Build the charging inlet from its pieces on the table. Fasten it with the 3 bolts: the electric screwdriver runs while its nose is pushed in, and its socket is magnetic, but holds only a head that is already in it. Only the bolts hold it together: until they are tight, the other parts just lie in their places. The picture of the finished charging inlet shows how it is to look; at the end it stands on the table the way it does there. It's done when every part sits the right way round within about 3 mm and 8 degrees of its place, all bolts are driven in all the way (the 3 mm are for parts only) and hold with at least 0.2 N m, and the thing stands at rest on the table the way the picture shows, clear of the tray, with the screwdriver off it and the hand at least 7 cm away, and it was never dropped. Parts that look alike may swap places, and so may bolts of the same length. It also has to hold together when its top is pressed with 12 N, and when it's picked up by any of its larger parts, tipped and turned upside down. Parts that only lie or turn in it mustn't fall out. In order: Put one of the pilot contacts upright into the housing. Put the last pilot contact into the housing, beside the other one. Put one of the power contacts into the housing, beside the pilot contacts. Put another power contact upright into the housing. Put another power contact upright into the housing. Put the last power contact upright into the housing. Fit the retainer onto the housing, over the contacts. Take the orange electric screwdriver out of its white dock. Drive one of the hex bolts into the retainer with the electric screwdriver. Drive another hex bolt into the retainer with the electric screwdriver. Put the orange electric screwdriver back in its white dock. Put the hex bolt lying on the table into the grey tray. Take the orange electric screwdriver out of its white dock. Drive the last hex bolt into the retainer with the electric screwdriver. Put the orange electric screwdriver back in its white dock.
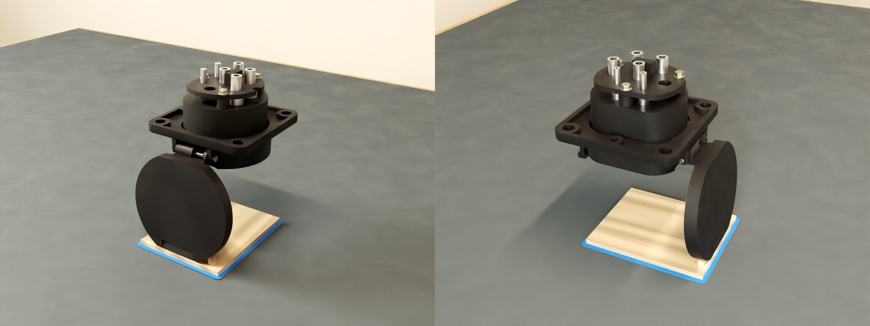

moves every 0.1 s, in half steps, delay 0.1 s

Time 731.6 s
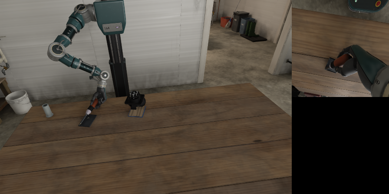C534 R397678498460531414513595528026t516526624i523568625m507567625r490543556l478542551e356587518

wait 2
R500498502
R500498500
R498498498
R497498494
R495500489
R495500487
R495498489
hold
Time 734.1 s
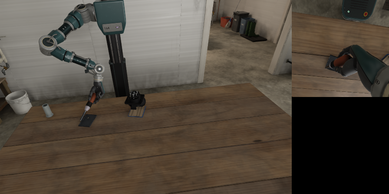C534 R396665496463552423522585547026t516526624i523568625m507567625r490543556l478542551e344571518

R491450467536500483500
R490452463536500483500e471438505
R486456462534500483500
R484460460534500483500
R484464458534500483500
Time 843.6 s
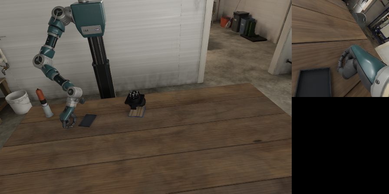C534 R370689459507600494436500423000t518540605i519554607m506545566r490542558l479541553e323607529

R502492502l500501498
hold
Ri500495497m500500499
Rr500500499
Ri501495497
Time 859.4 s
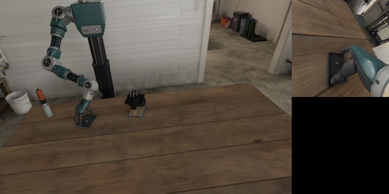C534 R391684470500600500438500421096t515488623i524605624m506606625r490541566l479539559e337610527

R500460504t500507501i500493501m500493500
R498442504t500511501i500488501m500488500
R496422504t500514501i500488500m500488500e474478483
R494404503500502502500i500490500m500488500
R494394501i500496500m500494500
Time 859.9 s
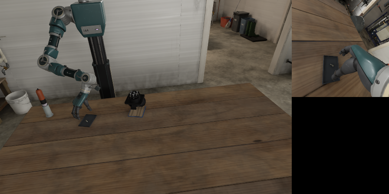C534 R390667471500600500438500422073t515503626i524590626m506592625r490541566l479539559e331606524

R496392504500502500500t500503498i500496500m500495500e480470478
R495388506t500498500i500499500m500498500
R495386506502502500500t500504501i500496500m500495500r500500499l500500499
R491390507502504500500t500510500i500493500m500493499r500500497l500500497e490466475
R487396507500504500500t500515500i499492500m500492499e484446462
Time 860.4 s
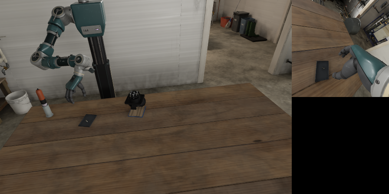C534 R388638471500600500436500423062t515507625i524584626m506584625r490541565l479539558e326598519

R473412509500508502500t500512499i499493499m500494499r500500497l501500497e465406450
R455430512500514502500t500495500i500504500m500504501r500500502l500500502e450384453
R432454519502524500500r500500502l500500502e438398478
R413476526502530500500t500492500e431426503
R403490531502532500500r500500502l500500502e425448523
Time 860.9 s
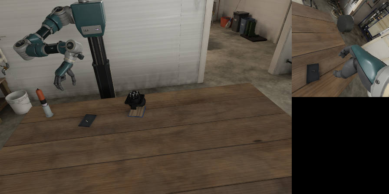C534 R373622475500600499425500434061t515509625i523585626m506585626r490540565l479539558e313575511

R398498532502534500500e426464537
R398502534502534500500e427472545
R400502534500534500500e431462545
R402502533500534502500e435448544
R403498531502536502500
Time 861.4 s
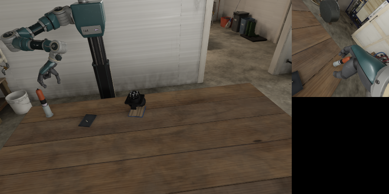C534 R346622483500600500408500460062t515509625i523585626m506585626r490540566l479539560e294564522

R405502529502536500500e444472557
R407506529500532500500
R419508524500526500500
R436510522500518500500
R458512516500512502500
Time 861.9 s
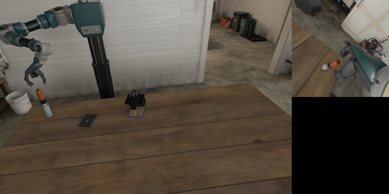C534 R323624490501600500401501486062t515509625i523585626m506585626r490540566l479539560e281559537

R477510510
R489506505
hold
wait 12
R502502502
R502510504
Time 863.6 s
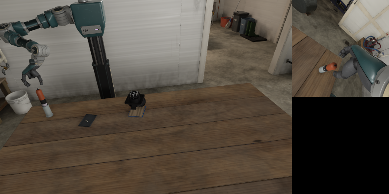C534 R319626490500600500401500488062t515509625i523585626m506585626r490540566l479539560e280559539

R499520506
R499534508
R499544510
R499550508
R500552504
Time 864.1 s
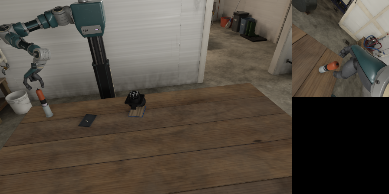C534 R319634492500600500401500488062t515509625i523585626m506585626r490540566l479539560e280562539

R502552502e509514491
R502550502
R502544502
R502538504
R502530504
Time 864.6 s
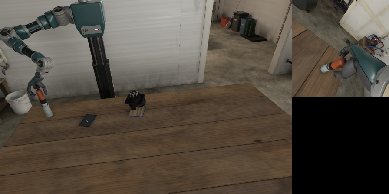C534 R319648492500600500401500488062t515509625i523585626m506585626r490540566l479539560e283567537

R502522502
R504514502
R504506502
R502502502
hold
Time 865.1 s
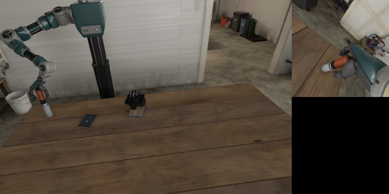C534 R319652492500600500401500488062t515509625i523585626m506585626r490540566l479539560e284569537

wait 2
Rt500501500m500499500
Rt500504500i500496500m500495500
hold
Rt500504500i500496500m500495500
Rt500504500i500496500m500495500
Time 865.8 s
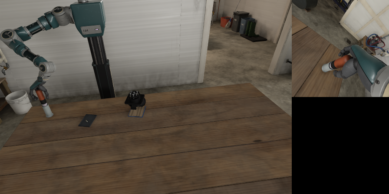C534 R319653492500600500401500488054t515512625i523581626m506580626r490540566l479539560e284569537

Ri500495500m500495500
Rt500504500i500495500m500494500
Rt500504500i500495500m500495500
Rt500504500i500494500m500494500
Rt500504500i500494500m500494500
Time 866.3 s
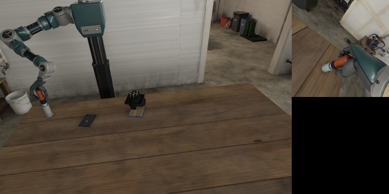C534 R319652492500600500401500488040t516518625i523574626m506572626r490540566l479539560e284569537

Rt499505500i500494500m500494500
Rt499505500i500494500m500494500
Rt500505500i500494500m500494500
Rt500501500i500494500m500499500
Rt501509498i500496499m500496498r500500499l500500499
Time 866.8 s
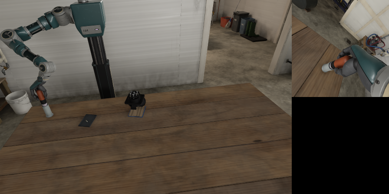C534 R319652492500600500401500488030t515521625i524566626m506566626r490540566l479539560e284568537

Rt502522494i499491497m500491496r500500497l500500497
Rt503532489i498486495m499485493l501500497
Rt503532489i498485495m499484493r500500497
Rt503532489i498483494m499483493r500500497l501501497
hold
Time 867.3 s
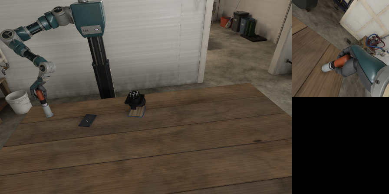C534 R319653492500600500401500488026t515524624i524566626m506565625r491540563l479539556e284569537

Rr500500497
Rr499500497l500500498
Rl500500498
Rr500501497l500500498
Rl500501498
Rr500501498
